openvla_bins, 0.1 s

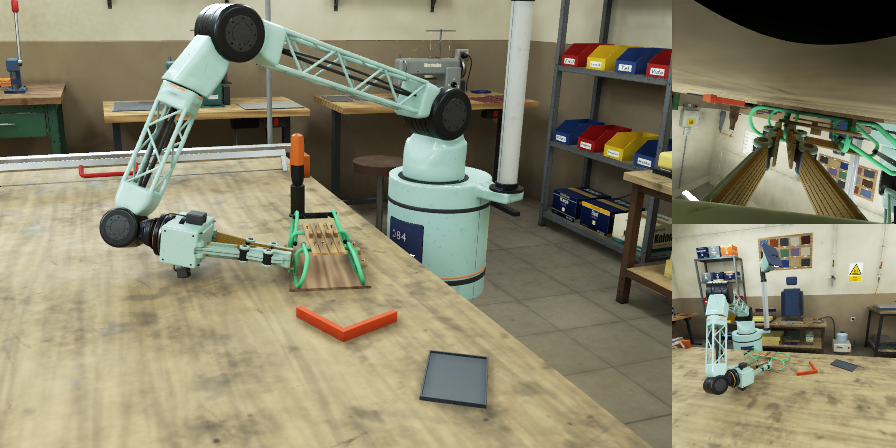R -114 67 1438, 98 18 -9, 13 -27 95, 11. Base. Camera 547, 1 -95 -30

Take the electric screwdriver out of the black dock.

128 126 127 128 128 128 16 128 128 128
